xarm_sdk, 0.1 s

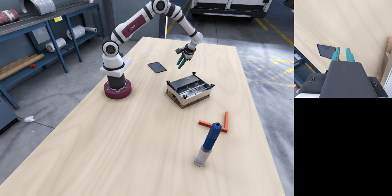R 335 295 82, -33 29 -90, 49 -76 -43, 20. Camera 400 -648 591, -23 71 -66, 95 30 0
arm.set_servo_cartesian([334.5, 295.2, 82.2, -154.7, 5.9, 35.9])
arm.set_gripper_position(218)

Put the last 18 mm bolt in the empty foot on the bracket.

arm.set_servo_cartesian([325.4, 301.2, 80.1, -156.0, 2.6, 45.3])
